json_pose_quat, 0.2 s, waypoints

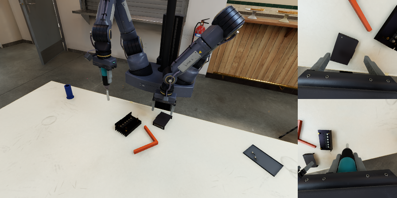R 402 -201 1012, 0 0 -100, -18 -98 0, 33. L 330 95 849, -2 -6 -100, 10 -99 6, 94. Base. Camera 1037 223 1420, -78 -24 -57, -33 94 6
{"right": {"position": [0.402, -0.201, 1.012], "rotation": [0.000, -0.996, 0.092, -0.001], "gripper": 0.033}, "left": {"position": [0.330, 0.095, 0.849], "rotation": [0.031, 0.998, 0.049, -0.014], "gripper": 0.094}, "base": [0.000, 0.000, 0.000]}

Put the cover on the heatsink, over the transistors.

{"right": {"position": [0.402, -0.200, 1.013], "gripper": 0.000}, "left": {"position": [0.324, 0.100, 0.845], "rotation": [0.007, 0.998, -0.069, -0.002]}}
